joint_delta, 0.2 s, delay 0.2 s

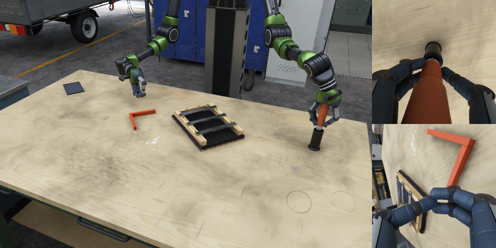R joints 21 11 67 93 -82 69, 611 -190 91, 46 63 -62, -20 -60 -77, 0, tips 0 -4 129, 12 4 130, -12 3 130. L joints 34 37 58 -27 -65 -136, 597 623 127, -1 -1 -100, 29 96 -1, 19, tips 0 16 144, 12 -21 146, -12 -19 146. Torso joints 658. Base. Camera 1753 547 764, -77 -34 -53, -40 91 0

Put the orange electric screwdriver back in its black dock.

Rt500501500i500499500m500499500 L501501484497514507485t500480491i500518493m500518493 B500500500
